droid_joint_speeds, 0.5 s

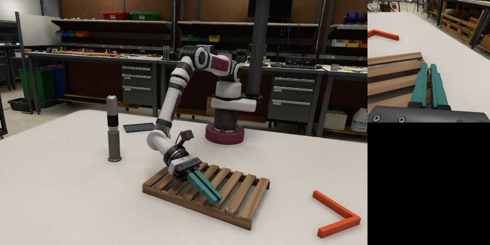R joints 17 70 79 70 78 11, 558 57 53, 49 80 -35, 85 -52 -1, 6. Camera 1126 136 428, -91 -27 -31, -29 96 3

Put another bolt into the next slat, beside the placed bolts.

[0.00, 0.03, -0.02, 0.01, 0.00, -0.01, 0.94]
